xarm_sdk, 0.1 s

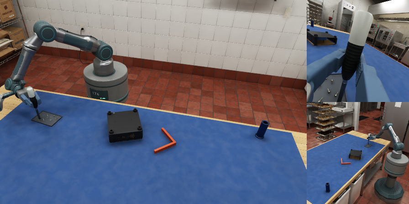R 636 -149 136, 49 87 -5, 87 -50 0, 26. Base. Camera 1429 695 884, -79 -17 -59, -23 97 3
arm.set_servo_cartesian([636.1, -148.5, 135.5, -177.0, -87.2, 57.3])
arm.set_gripper_position(247)
base.move(0.0, 0.0, 0.0)

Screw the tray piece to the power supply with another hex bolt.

arm.set_servo_cartesian([633.2, -142.8, 144.1, -202.3, -85.9, 84.5])
arm.set_gripper_position(0)
base.move(0.0, -0.1, 0.0)
